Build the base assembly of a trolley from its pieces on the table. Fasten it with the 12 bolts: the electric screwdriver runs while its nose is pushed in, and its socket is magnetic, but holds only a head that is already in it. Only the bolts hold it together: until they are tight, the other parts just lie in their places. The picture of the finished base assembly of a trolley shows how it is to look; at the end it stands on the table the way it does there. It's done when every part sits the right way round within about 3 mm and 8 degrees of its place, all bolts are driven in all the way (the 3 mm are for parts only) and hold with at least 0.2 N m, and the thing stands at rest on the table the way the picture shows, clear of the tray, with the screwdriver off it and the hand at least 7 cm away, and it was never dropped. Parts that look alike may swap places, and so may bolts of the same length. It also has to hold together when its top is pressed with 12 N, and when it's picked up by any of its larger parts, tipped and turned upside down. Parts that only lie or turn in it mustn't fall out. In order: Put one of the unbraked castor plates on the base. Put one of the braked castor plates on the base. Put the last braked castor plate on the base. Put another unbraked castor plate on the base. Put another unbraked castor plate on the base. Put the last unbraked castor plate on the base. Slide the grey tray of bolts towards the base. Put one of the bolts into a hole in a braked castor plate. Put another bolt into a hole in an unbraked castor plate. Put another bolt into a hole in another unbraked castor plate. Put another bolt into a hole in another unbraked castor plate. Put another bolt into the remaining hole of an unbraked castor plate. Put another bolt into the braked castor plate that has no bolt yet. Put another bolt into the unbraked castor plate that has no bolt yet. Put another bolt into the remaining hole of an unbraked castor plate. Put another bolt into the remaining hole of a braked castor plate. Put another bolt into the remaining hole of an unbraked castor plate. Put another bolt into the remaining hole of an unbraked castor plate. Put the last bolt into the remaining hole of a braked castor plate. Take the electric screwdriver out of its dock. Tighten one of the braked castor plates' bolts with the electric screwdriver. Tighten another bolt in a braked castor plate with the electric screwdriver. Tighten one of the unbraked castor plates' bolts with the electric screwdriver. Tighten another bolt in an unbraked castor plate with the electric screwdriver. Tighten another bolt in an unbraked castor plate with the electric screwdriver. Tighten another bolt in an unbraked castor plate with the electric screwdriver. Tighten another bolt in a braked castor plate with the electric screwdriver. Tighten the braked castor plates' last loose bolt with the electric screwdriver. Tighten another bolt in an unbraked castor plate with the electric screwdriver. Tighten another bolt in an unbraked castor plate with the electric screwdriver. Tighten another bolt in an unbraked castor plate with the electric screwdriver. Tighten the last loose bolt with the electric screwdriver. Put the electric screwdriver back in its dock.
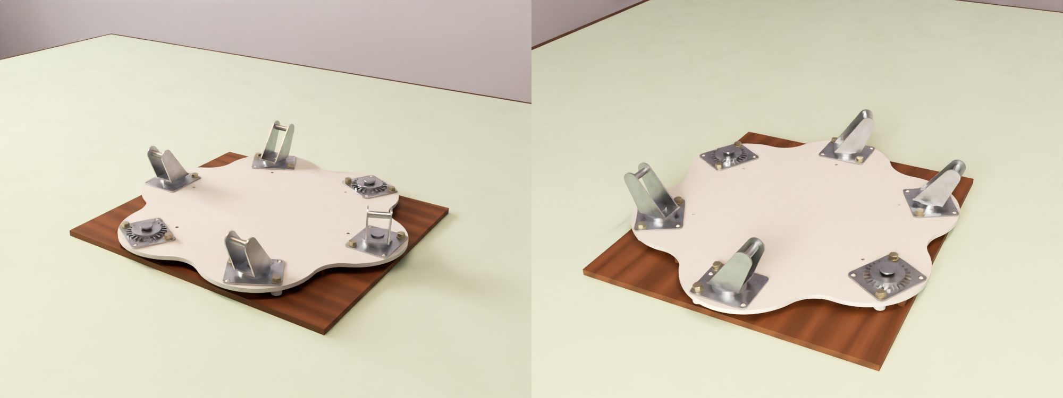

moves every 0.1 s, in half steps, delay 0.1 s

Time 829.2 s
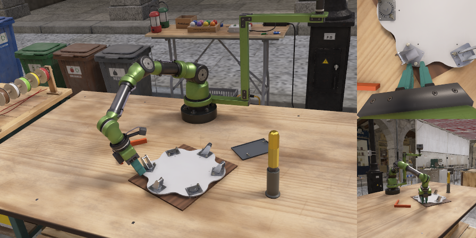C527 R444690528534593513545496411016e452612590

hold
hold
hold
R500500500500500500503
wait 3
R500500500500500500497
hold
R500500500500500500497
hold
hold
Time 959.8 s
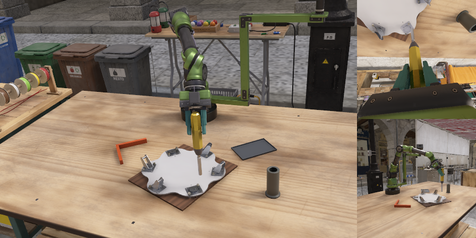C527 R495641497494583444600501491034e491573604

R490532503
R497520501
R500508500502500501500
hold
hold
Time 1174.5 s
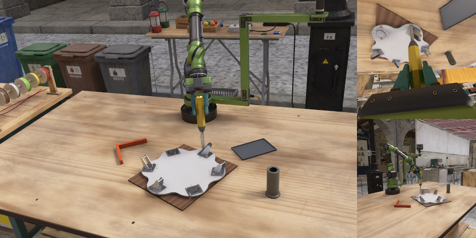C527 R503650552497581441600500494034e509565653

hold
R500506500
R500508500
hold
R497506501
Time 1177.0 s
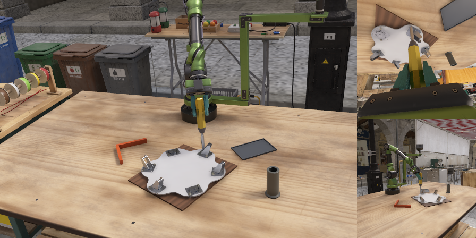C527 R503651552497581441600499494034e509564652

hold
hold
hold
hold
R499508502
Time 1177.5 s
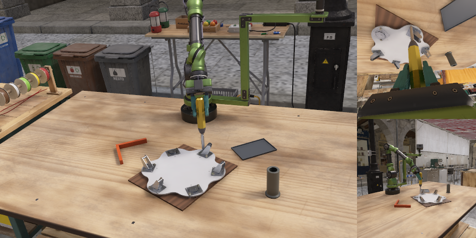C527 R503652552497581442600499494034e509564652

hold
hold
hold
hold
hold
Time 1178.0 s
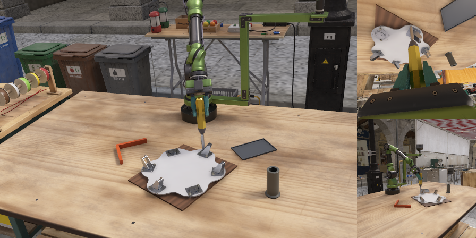C527 R503652552497581441600499495034e509564652

R497508501
hold
hold
hold
hold
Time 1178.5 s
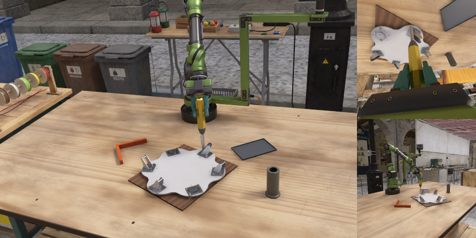C527 R503652552497581441600499494034e509564652

hold
hold
hold
hold
hold
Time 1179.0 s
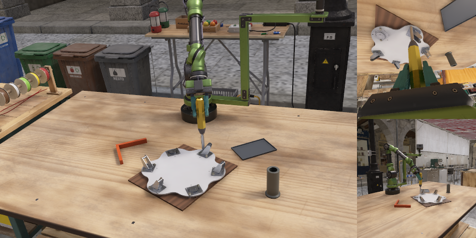C527 R503652552497581441600499494034e509564652

hold
hold
hold
hold
hold
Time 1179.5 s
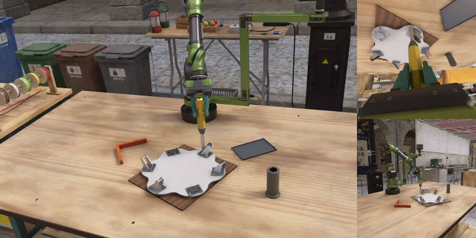C527 R503652552497581441600499494034e509564652

hold
hold
hold
hold
hold
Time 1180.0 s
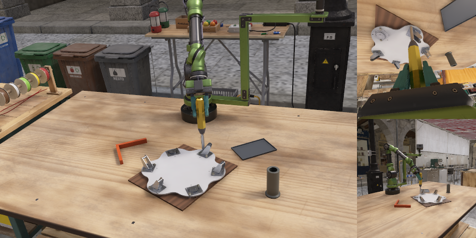C527 R503652552497581441600499494034e509564652

hold
hold
hold
hold
hold
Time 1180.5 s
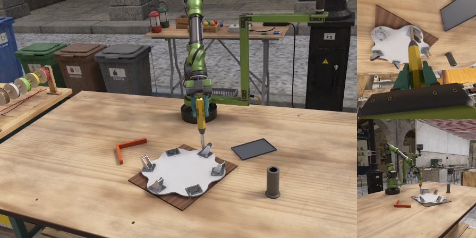C527 R503652552497581441600499494034e509564652

hold
hold
hold
hold
hold
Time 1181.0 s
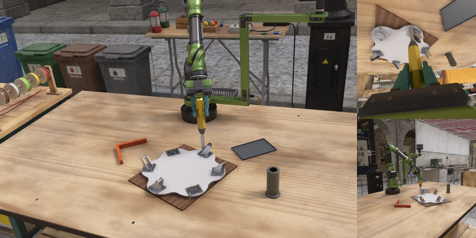C527 R503652552497581441600499494034e509564652

hold
hold
hold
hold
hold
hold
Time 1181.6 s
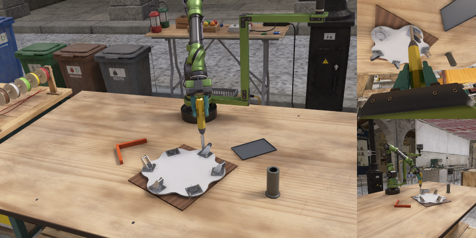C527 R503652552497581441600499494034e509564652

hold
hold
hold
hold
hold
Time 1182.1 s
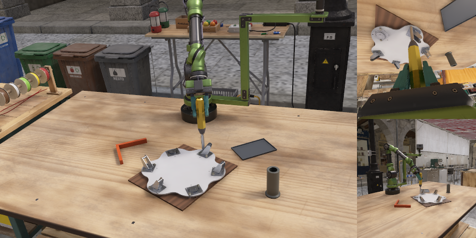C527 R503652552497581441600499494034e509564652

hold
hold
hold
hold
hold
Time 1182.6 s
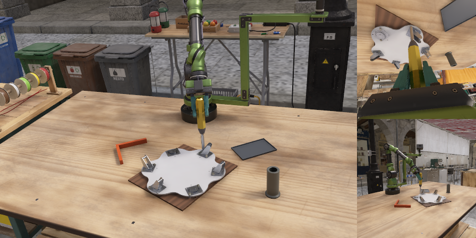C527 R503652552497581441600499494034e509564652

hold
R500502500
R498498499
R497488501
R496480500
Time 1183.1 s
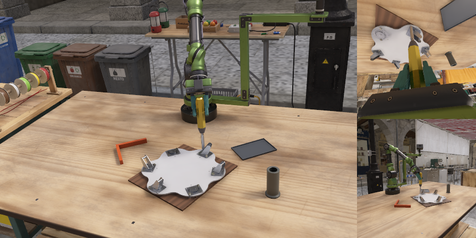C527 R503651552497581441600499494034e509564653

R487470495
R477470487
R470478478498500499500
R466488472
R474496466498498499500
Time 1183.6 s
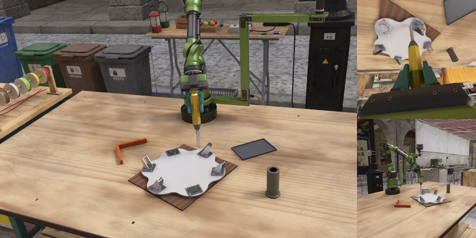C527 R497645548497581441600499494034e507564651

R492498465
R516498470
R535498477497500501500
R543500484
R538502491
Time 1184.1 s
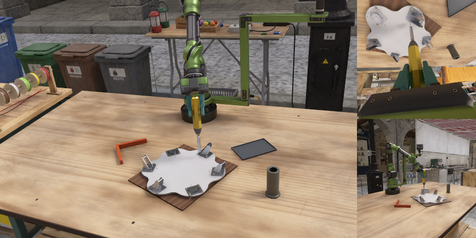C527 R501646541498580440600499495034e506563644

R525502497
R515502500
R506502500500498500500
hold
hold
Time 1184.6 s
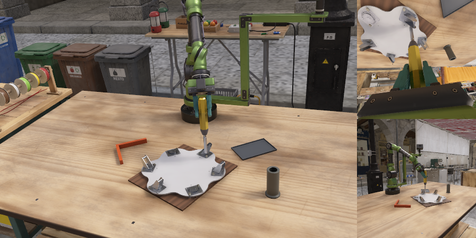C527 R505646540498580440600499496034e507563643

hold
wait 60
R500502500
R502508501
R502512501
R502512501
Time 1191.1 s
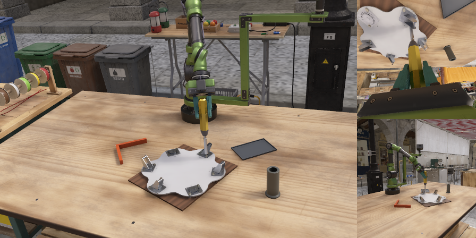C527 R505648540498580440600499496034e506563642

R499512502
R499510502
R500508500
R500508500
hold
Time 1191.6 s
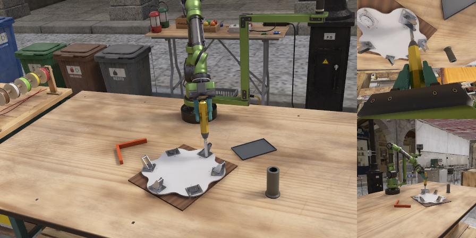C527 R505650540498580440600499496034e506563641

hold
R500508500
hold
hold
hold
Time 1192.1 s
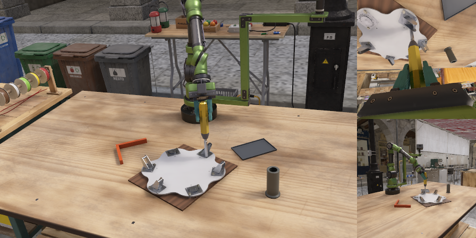C527 R506651540498580440600500496034e506563640

R498508499
hold
hold
R499508502
hold
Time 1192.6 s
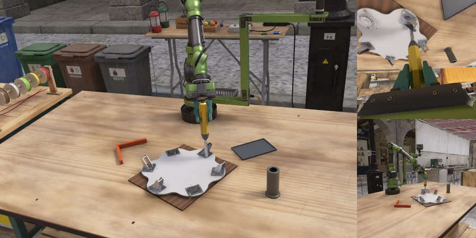C527 R505651540498580440600499496034e506563640

hold
hold
hold
R499508502
hold
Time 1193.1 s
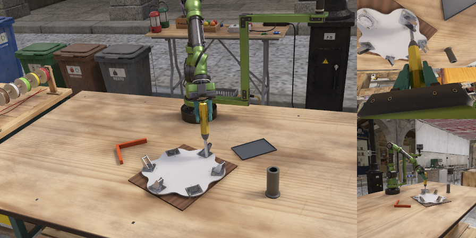C527 R506651540498580440600500496034e506563640

hold
hold
hold
R497508501
hold
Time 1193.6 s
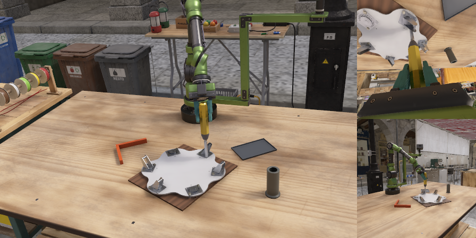C527 R505651540498580440600499496034e506563640

R500508500
hold
R499508502
hold
hold
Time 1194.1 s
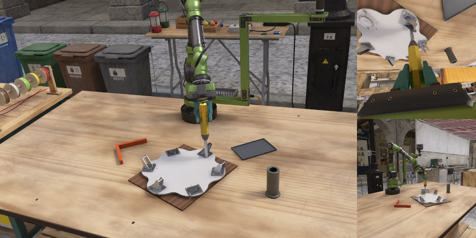C527 R506652540498580440600499496034e506563640

hold
hold
R498508499
hold
R499508502
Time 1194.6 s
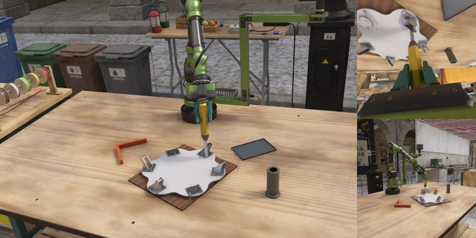C527 R506652540498580440600500497034e506563639

hold
hold
hold
hold
hold
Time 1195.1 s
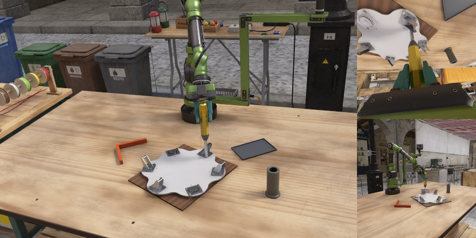C527 R506652540498580440600499496034e506563640

hold
R499510502
hold
R499508502
hold
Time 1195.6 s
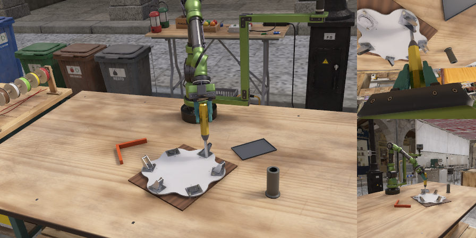C527 R506652540498580440600499496034e506563640

hold
hold
hold
hold
hold
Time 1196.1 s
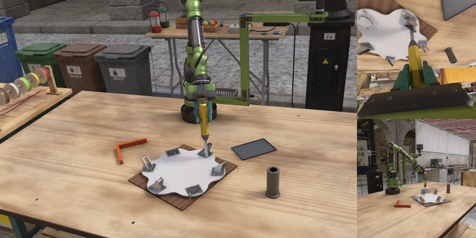C527 R506652540498580440600499496034e506563640

hold
hold
hold
hold
hold
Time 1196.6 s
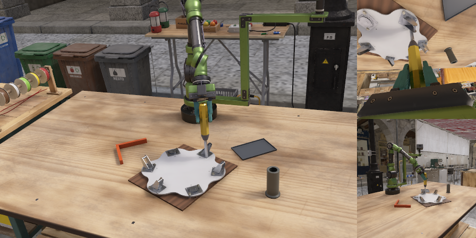C527 R505652540498580440600499496034e506563640

hold
hold
hold
hold
hold
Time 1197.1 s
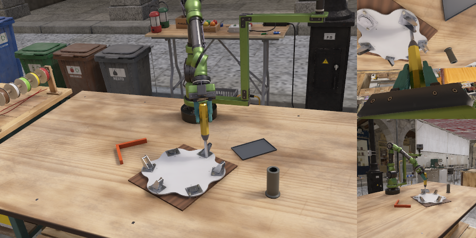C527 R505652540498580440600499496034e506563640

hold
hold
hold
hold
hold
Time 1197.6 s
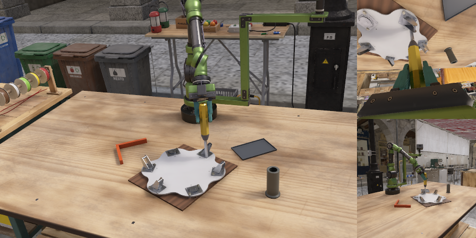C527 R505652540498580440600499496034e506563640

hold
hold
hold
hold
hold
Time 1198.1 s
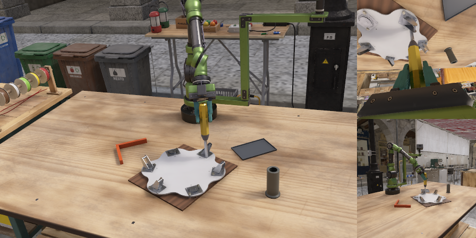C527 R505652540498580440600499496034e506563640

hold
hold
hold
hold
hold
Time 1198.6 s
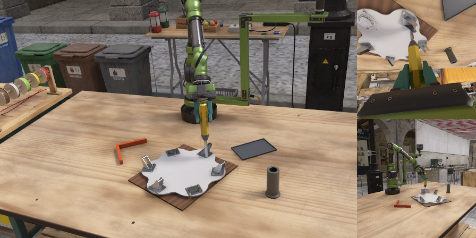C527 R505652540498580440600499496034e506563640

hold
hold
hold
hold
hold
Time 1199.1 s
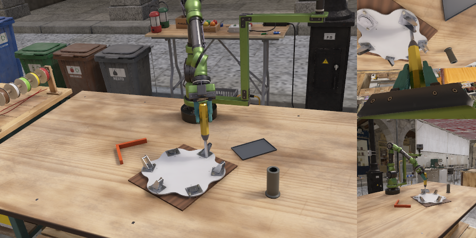C527 R505652540498580440600499496034e506563640

hold
hold
hold
hold
hold
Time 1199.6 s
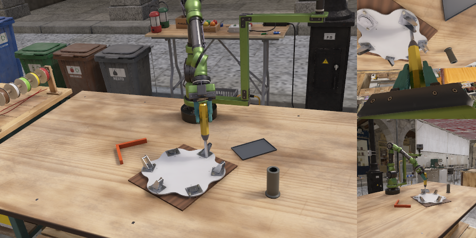C527 R505652540498580440600499496034e506563640

hold
hold
hold
hold
hold
